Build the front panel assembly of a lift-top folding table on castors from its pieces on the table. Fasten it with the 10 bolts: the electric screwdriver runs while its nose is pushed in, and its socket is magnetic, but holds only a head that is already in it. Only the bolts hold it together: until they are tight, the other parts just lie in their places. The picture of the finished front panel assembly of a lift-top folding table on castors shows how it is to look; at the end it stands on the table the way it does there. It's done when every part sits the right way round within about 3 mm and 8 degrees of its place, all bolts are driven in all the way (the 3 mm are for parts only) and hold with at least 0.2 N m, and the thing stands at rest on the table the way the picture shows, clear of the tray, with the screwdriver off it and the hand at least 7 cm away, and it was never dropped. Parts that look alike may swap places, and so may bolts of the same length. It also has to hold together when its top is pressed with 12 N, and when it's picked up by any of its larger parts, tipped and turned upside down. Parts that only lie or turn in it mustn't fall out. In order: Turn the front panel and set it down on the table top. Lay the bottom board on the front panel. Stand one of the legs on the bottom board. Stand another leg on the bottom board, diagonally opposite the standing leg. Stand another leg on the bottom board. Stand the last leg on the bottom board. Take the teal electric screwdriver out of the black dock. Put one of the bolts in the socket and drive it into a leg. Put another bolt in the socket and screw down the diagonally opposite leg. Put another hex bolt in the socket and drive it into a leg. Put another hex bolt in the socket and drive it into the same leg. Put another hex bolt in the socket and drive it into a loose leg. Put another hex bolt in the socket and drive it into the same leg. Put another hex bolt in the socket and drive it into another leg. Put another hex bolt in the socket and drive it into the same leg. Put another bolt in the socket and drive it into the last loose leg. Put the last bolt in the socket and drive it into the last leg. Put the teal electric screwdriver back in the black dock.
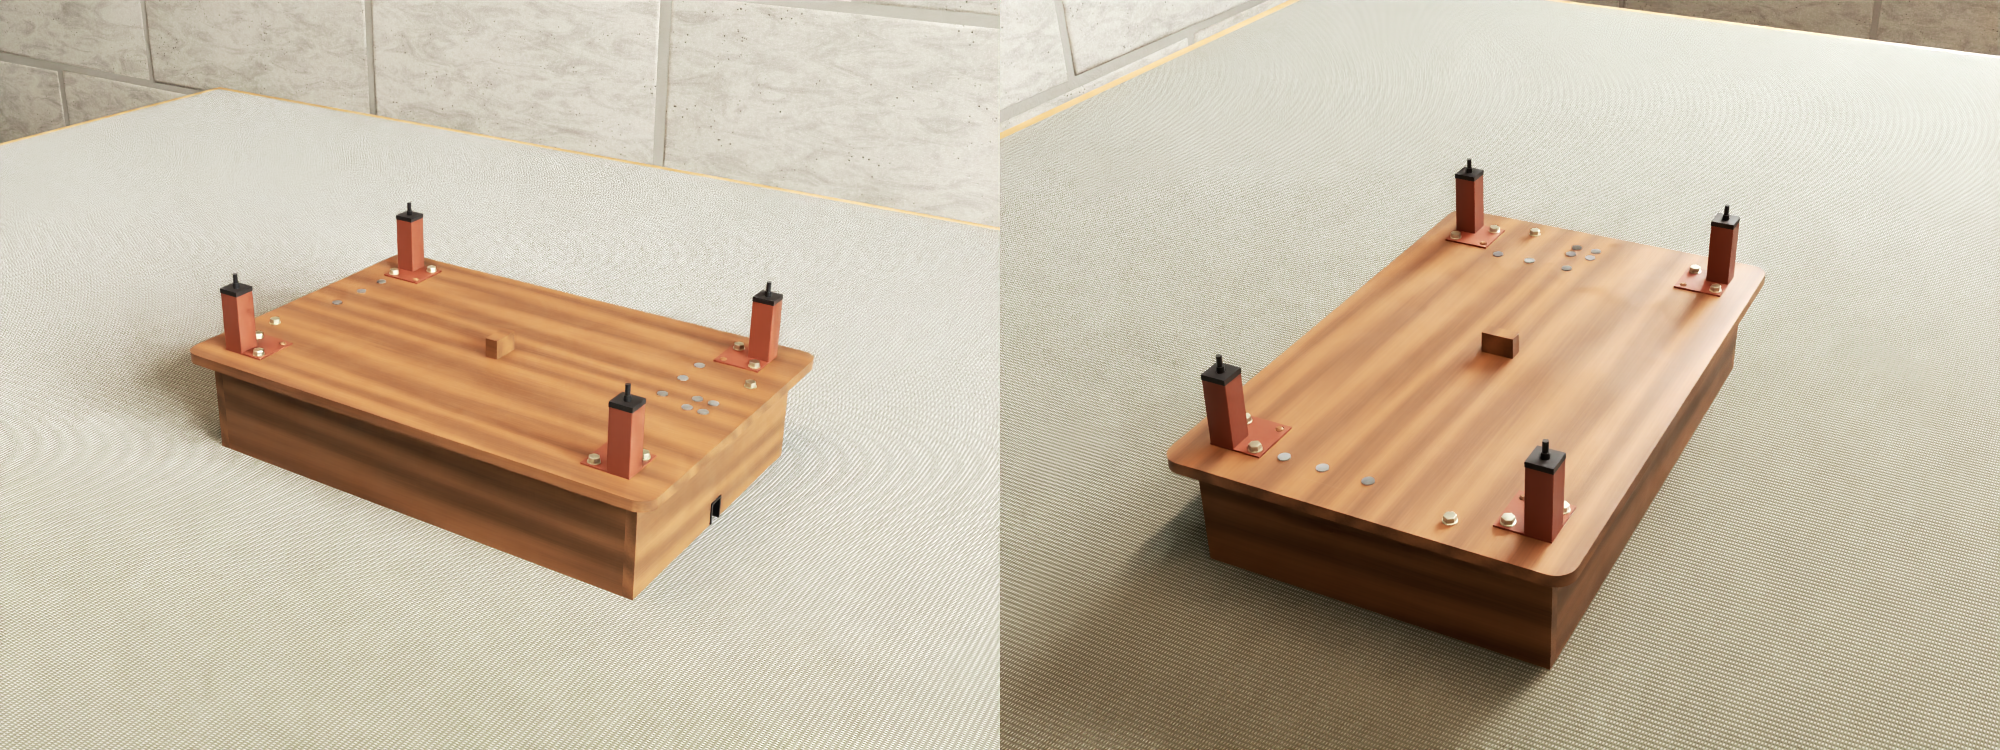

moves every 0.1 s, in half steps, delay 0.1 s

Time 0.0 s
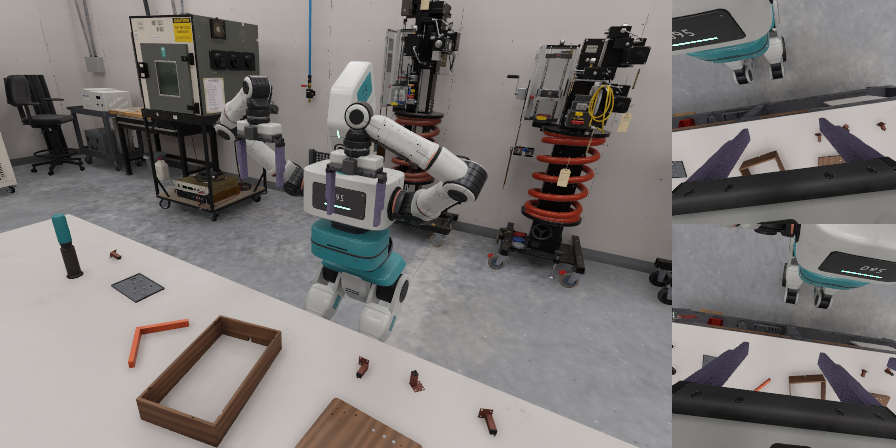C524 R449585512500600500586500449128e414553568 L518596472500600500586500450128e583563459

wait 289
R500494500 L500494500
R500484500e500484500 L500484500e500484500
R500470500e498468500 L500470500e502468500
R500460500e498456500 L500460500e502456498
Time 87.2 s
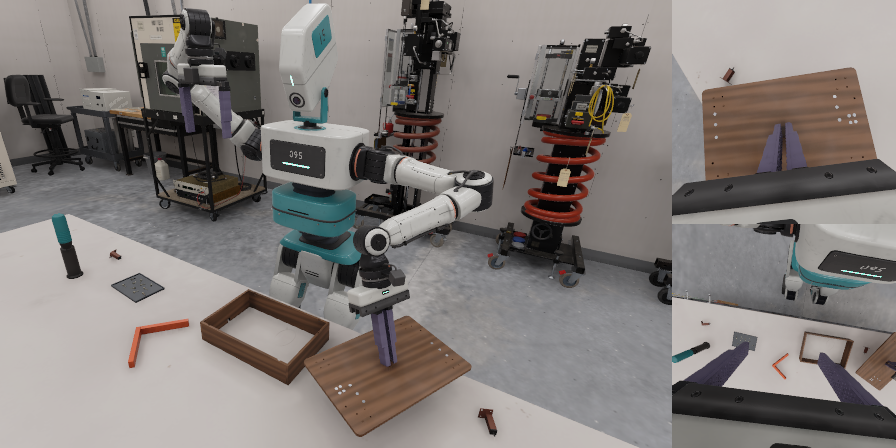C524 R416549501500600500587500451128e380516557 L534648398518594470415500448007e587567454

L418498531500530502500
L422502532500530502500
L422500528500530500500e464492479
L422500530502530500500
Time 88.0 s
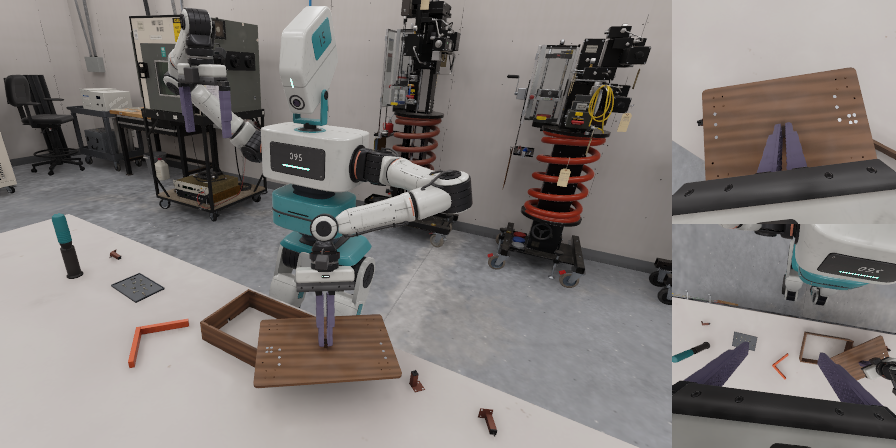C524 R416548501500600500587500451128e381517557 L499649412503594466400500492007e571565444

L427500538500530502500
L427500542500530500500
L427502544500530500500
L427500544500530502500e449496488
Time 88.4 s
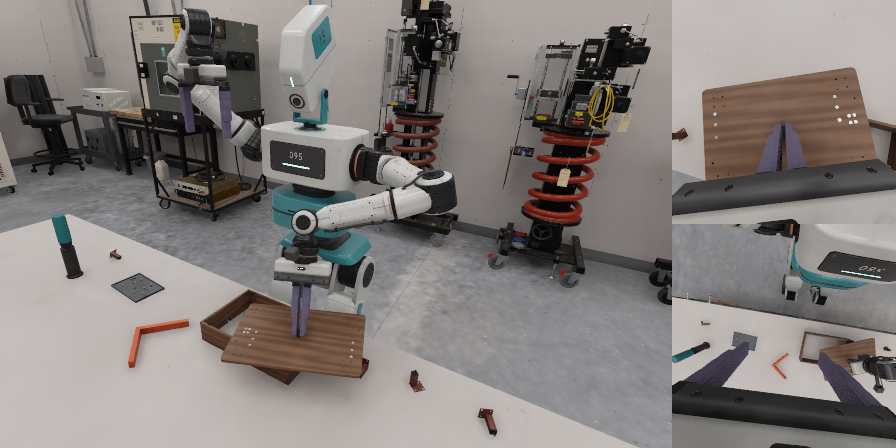C524 R416549501500600500587500451128e381516557 L483649420495594466401500516007e560565440

L430498546500530502500
L432498550500530500500
L436500551502530500500
L444500547502526500500
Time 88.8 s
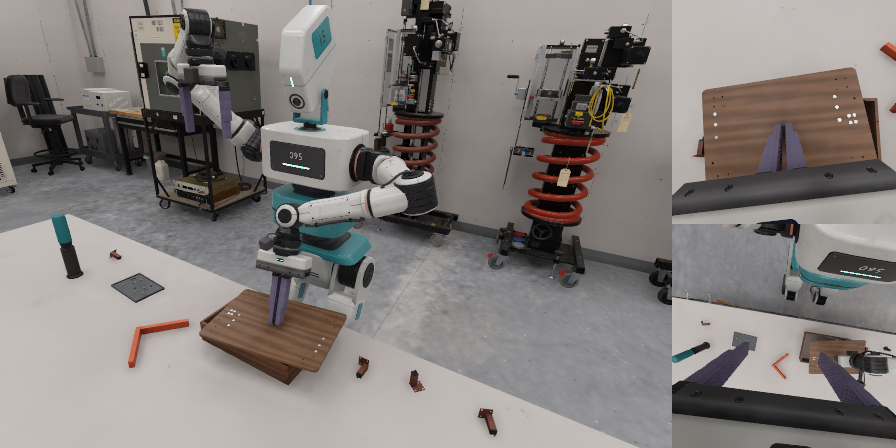C524 R416548501500600500587500451128e381516557 L468650431487594468407500538007e549565438

L457500538500520502500
L472500526500512502500e476496500
L485498515500508500500
hold
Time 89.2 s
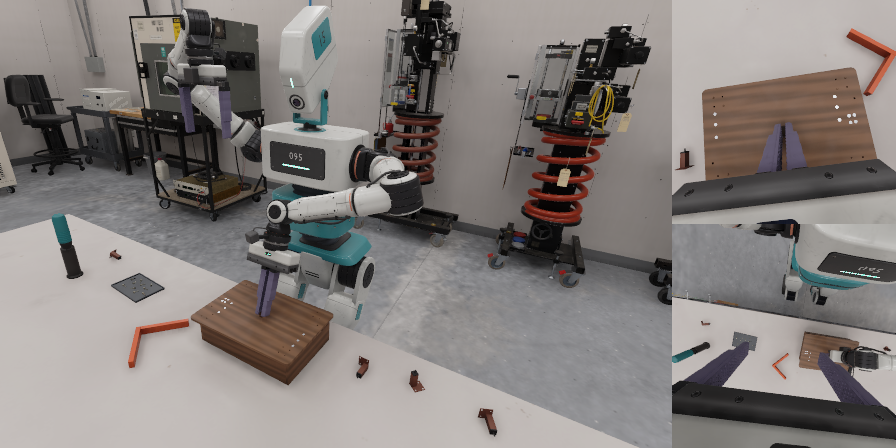C524 R416549501500600500587500451128e381516557 L460650439482594471413499550007e541565437

L498498500
hold
hold
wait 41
L500500502498500502500
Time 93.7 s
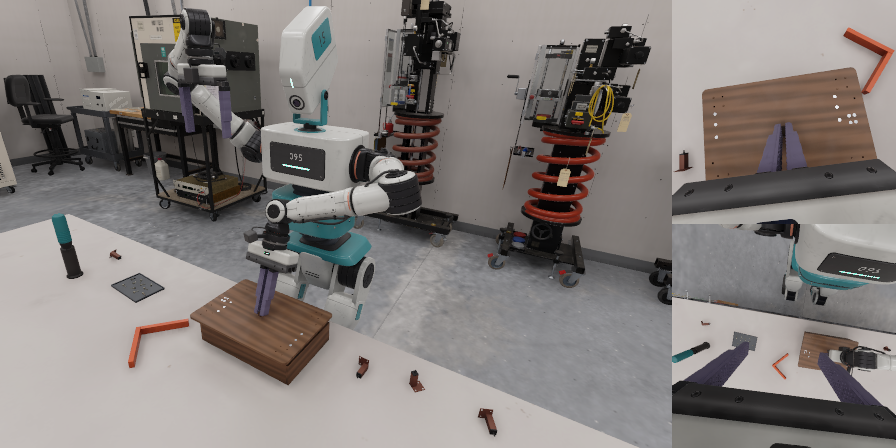C524 R416548501500600500587500451128e381517557 L459650439482594471414499551007e540565437

L502502502
L504506504496500502500
L504506502496498504500
L504508504496498504500
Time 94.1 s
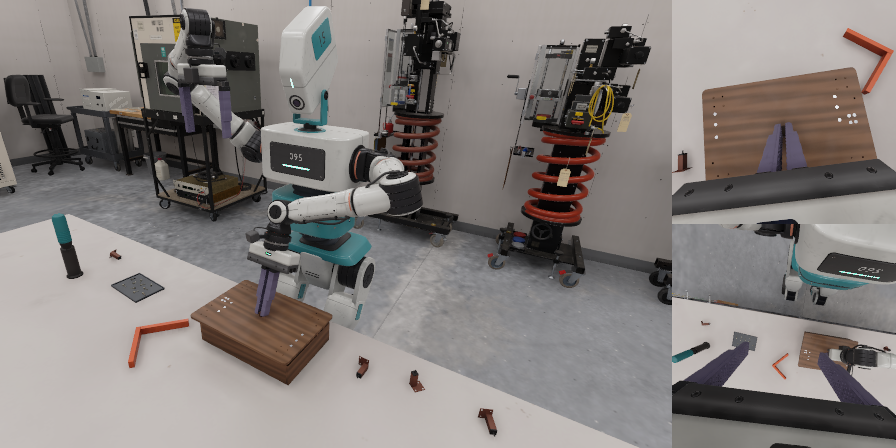C524 R416548501500600500587500451128e381517557 L460651439481593470414499551007e541565437

L504508504496500504500
L502508502496500502500
L502508500
L502506502
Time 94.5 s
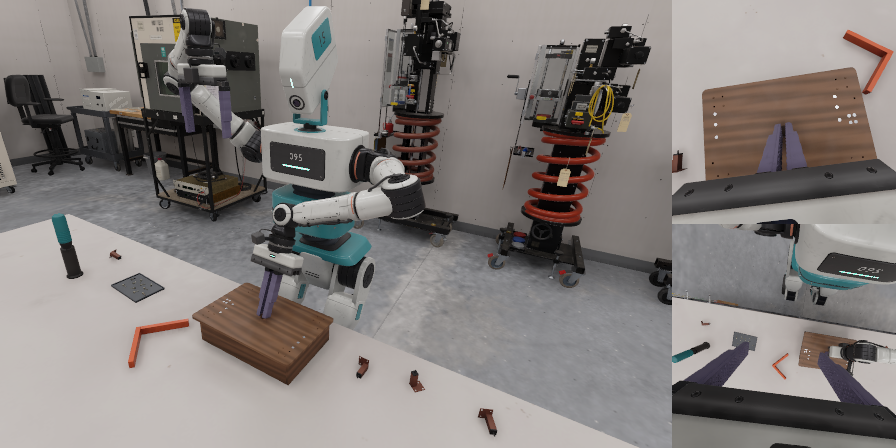C524 R416548501500600500587500451128e381517557 L460653440478592467413498550007e542567437

L502504504
L504502504
L504500504
L504498504
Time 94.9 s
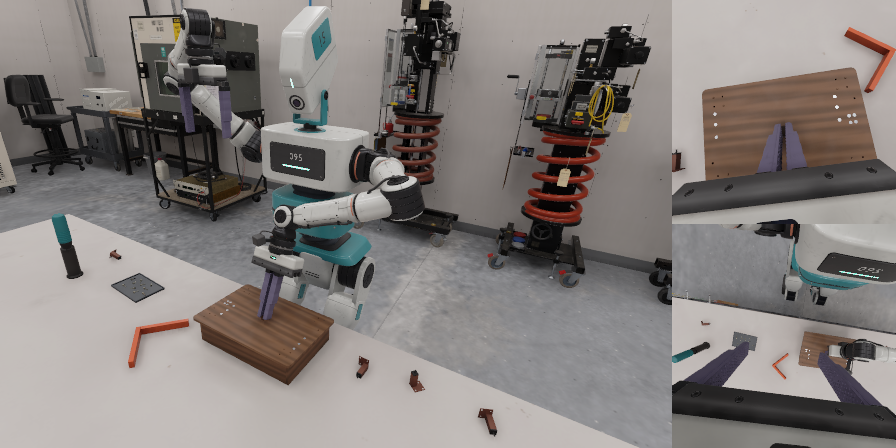C524 R416548501500600500587500451128e381517557 L461654440479592467413498550007e542568437

L502498504
L502500504
L502500506
L502502504502500500500
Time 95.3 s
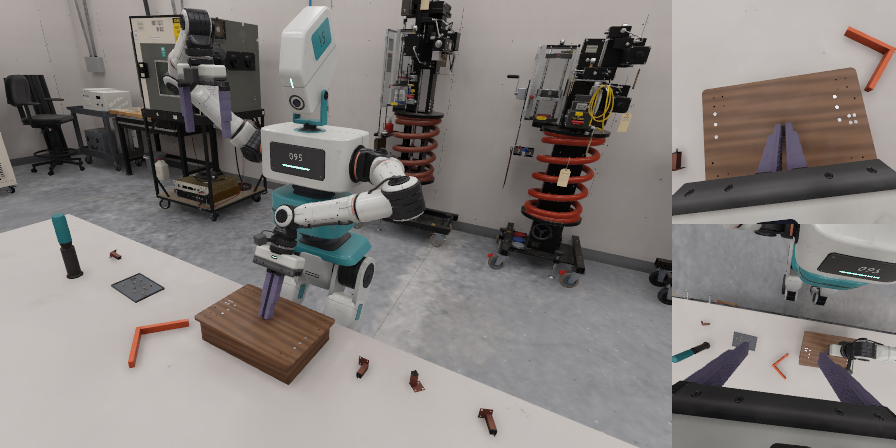C524 R416548501500600500587500451128e381517557 L461654441478592467414498550007e542568437

L502502502504500498500
L502504500
L500504500504500498500
L500506500
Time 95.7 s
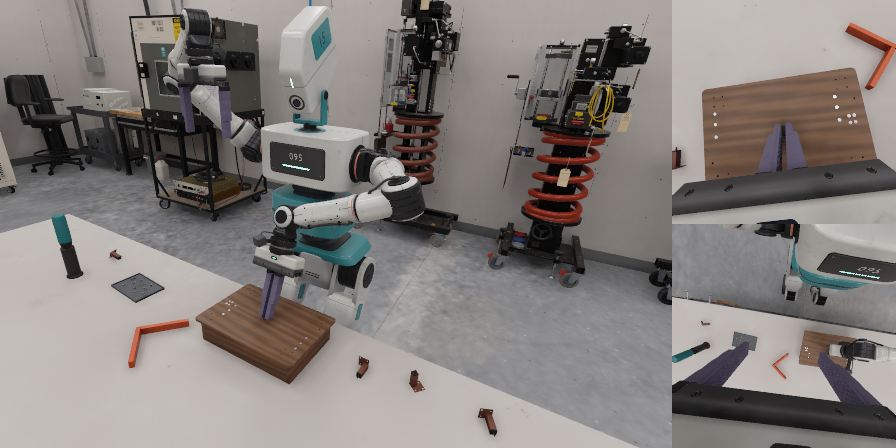C524 R416548501500600500587500451128e381517557 L462655441480593468413498550008e542568437

L498504500504500500500
L498504500
L500504500502500500500
hold
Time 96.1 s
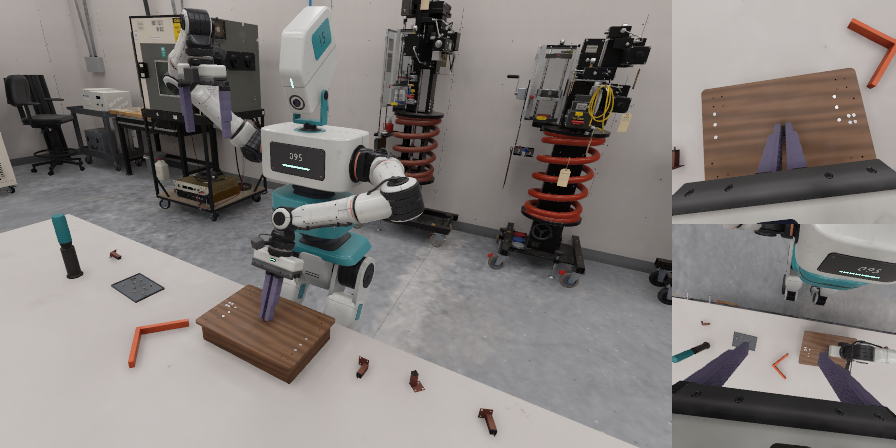C524 R416548501500600500587500451128e381517557 L461656441481594471413498550008e542568437

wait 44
L500504500502500500515
hold
L500502500
hold
hold
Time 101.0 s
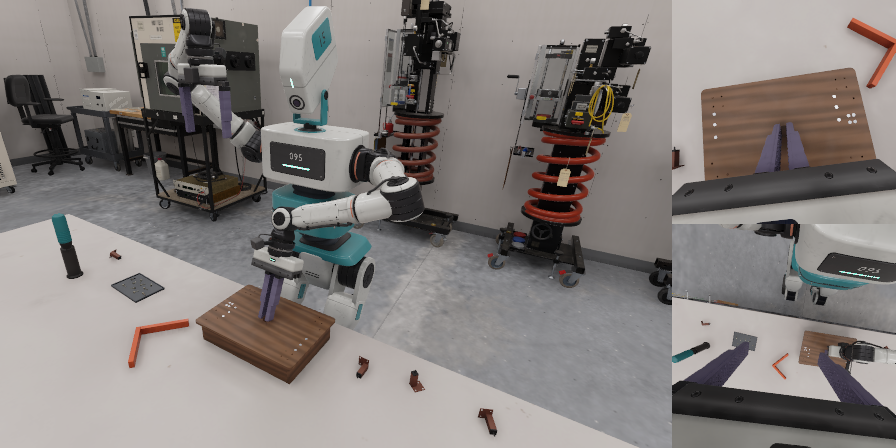C524 R416548501500600500587500451128e381517557 L461656441481594471414498550022e542568437

hold
hold
L500502500
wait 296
L500500500
L500496500
L502488500
